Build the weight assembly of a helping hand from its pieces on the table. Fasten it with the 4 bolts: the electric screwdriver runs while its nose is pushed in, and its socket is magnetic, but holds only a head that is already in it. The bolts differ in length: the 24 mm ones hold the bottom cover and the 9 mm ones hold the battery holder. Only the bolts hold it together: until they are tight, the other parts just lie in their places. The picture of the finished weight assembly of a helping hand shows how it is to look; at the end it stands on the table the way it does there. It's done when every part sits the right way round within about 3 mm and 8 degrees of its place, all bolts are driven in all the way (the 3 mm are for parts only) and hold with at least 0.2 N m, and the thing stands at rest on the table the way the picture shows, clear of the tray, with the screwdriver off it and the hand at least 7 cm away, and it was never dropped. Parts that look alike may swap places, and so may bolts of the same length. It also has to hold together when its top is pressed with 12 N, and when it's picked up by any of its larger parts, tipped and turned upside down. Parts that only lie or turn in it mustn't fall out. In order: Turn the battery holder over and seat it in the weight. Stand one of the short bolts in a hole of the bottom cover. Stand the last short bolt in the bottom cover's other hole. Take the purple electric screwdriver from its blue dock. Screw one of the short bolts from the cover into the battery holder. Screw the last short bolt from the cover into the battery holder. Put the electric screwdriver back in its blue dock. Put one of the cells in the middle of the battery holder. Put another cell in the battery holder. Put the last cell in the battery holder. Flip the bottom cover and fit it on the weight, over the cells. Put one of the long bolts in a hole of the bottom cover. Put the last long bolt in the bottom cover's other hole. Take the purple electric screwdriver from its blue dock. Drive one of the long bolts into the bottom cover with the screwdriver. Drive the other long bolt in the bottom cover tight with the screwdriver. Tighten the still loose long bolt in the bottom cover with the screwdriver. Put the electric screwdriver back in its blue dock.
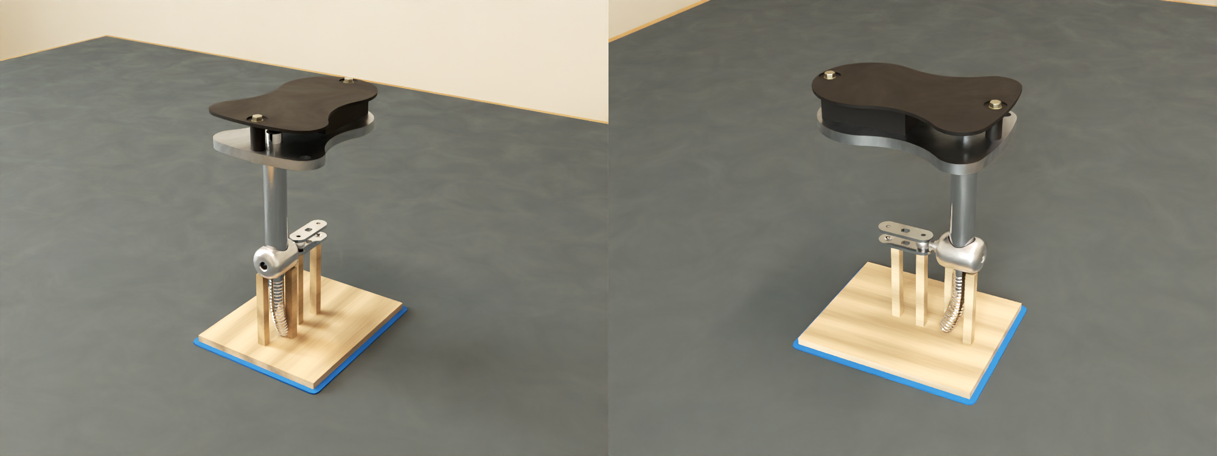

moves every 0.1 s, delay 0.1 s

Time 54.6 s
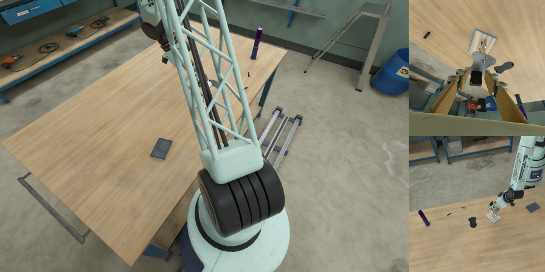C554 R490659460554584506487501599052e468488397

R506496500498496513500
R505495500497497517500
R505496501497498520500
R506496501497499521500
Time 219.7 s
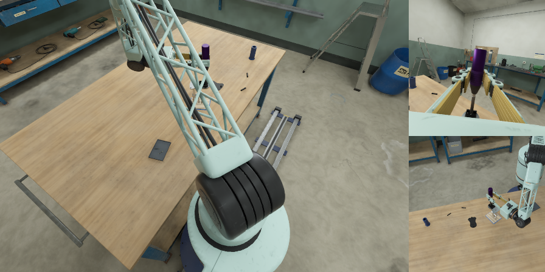C554 R495631461600499496496500400036e439529414

R500503500
R500503500
R500503500
R500503500
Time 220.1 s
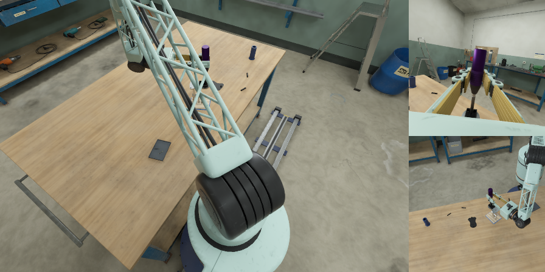C554 R495633461600499496496500400036e439530414

R500504500
hold
hold
R500502500
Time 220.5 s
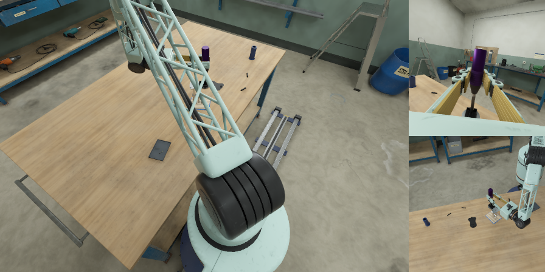C554 R495634461600499496496500400036e439531414

hold
R500503500
hold
hold
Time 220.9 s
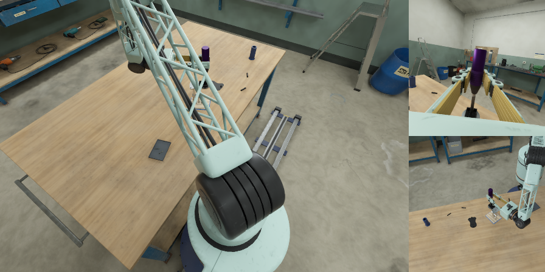C554 R495634461600499496496500400036e439531415

hold
R500503500
hold
hold
